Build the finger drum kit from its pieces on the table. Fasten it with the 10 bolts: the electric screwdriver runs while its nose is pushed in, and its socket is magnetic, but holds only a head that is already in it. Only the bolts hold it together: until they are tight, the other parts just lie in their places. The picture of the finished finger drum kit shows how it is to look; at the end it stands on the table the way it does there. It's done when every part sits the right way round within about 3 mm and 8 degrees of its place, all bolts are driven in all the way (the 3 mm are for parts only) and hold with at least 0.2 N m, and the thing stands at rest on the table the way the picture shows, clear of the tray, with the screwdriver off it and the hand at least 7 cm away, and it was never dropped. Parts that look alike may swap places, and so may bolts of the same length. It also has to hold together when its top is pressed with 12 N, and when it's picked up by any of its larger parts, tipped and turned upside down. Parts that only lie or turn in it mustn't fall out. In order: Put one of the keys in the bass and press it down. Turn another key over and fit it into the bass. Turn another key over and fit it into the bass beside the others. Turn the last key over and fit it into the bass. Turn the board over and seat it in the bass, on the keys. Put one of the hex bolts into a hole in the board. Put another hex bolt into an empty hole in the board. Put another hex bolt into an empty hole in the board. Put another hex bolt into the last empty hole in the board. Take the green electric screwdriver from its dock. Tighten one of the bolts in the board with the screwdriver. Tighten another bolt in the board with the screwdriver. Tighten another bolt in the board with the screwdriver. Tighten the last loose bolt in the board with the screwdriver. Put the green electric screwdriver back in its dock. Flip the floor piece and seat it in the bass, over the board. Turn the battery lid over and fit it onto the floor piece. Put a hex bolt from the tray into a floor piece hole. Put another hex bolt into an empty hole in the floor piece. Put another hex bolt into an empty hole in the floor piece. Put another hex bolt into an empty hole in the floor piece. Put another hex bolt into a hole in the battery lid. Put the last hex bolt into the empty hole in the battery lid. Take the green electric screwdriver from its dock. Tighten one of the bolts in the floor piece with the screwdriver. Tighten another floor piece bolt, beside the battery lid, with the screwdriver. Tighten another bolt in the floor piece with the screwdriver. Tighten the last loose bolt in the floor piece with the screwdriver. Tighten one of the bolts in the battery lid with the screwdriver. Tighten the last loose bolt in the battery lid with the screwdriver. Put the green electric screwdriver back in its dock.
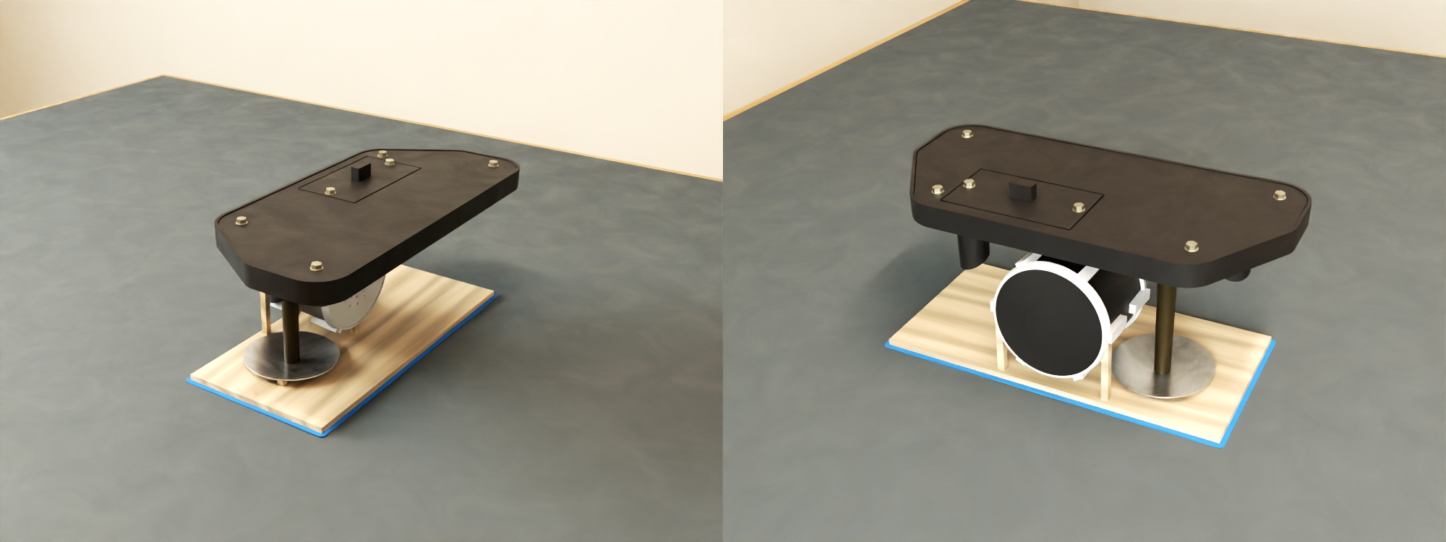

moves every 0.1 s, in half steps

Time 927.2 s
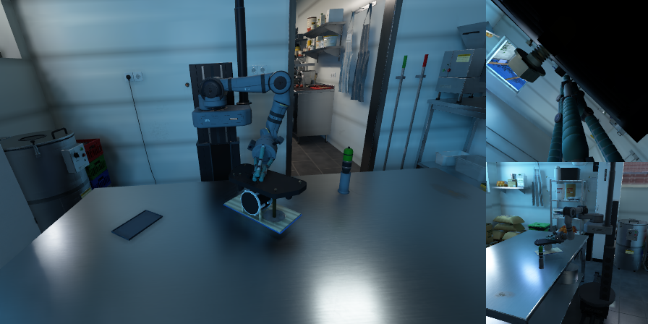C522 R508590441476524406506597523012e538515508

R500500500500500500515
R500500500500500500506
hold
hold
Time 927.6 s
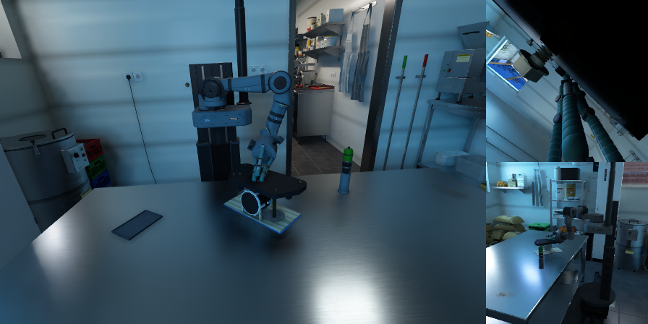C522 R508590441476524406506597523017e538515508

hold
R502500500
R500496500
R498488502
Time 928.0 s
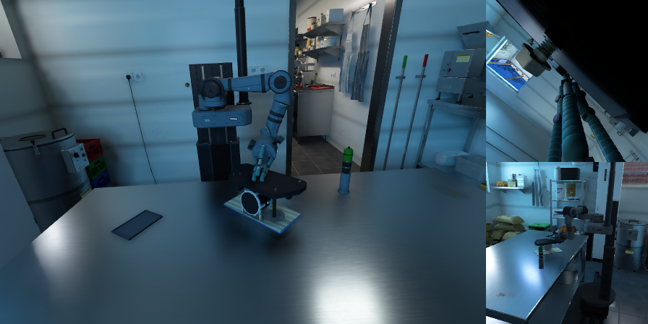C522 R508589441476524406506597524018e538514508

R493478505
R480476512
R471482518
R471488520
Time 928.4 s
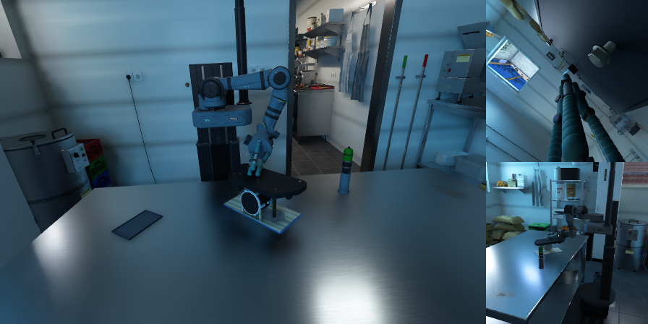C522 R504585444477524406506597524018e538510511

R477492517
R485496509
hold
hold
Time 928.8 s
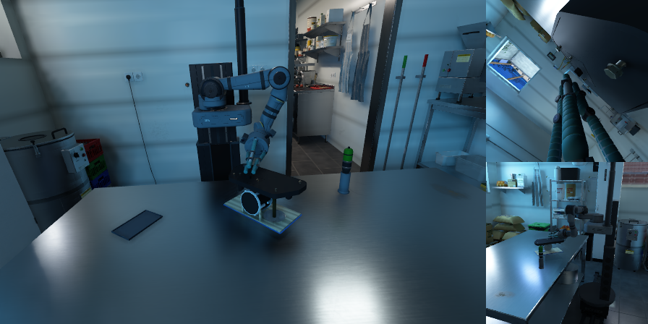C522 R501584445477524406506597523018e538511514

hold
hold
hold
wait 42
R500494502
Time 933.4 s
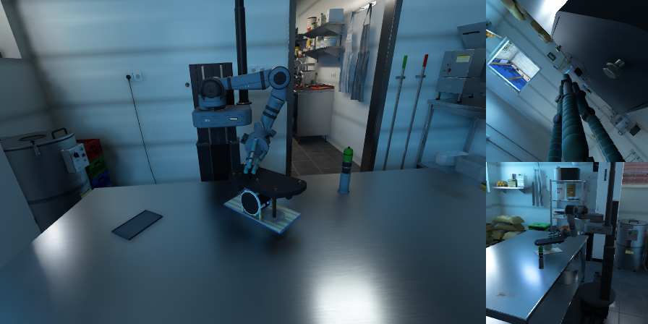C522 R501584445476524406506597523018e538511513

R498486502
R500480500
R500476500
R498482500
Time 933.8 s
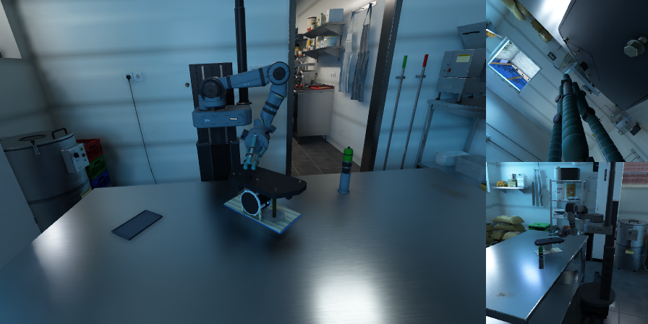C522 R501580446477524406506597524018e537506514

hold
hold
hold
hold
hold
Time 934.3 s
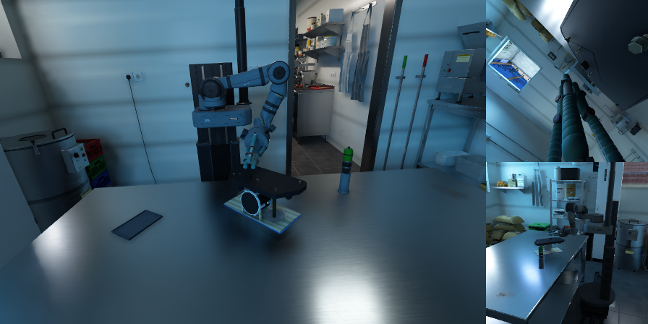C522 R501579446476524406506597524018e537505514

B500508500
B500521500
R506500499 B500536500
B500548500
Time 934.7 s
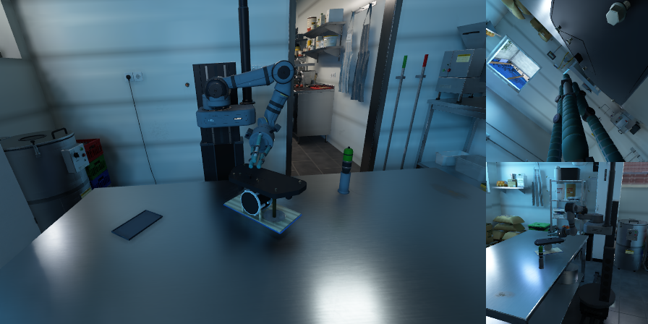C522 R509579446477524406506597524018e545505514

B500554500
B500554500
B501548500
B501537500
